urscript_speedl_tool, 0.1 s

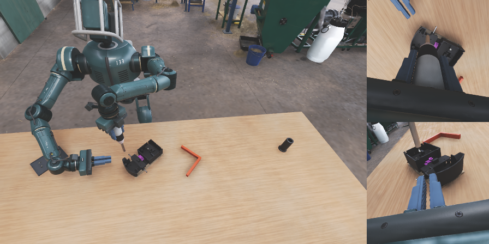R -314 777 415, 93 22 30, 31 0 -95, 8. L -242 609 449, 0 100 0, 49 0 87, 37. Base. Camera 863, 5 75 65, 100 -6 0

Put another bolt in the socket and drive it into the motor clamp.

speedl(in_tool([0.029, -0.073, 0.164, 0.01, -0.31, 0.03]), a=5) # right
rq_move(235) # right
speedl(in_tool([-0.043, 0.103, 0.002, 0.03, -0.04, 0.65]), a=5) # left
rq_move(255) # left
set_base([0.000, 0.000, 0.00])
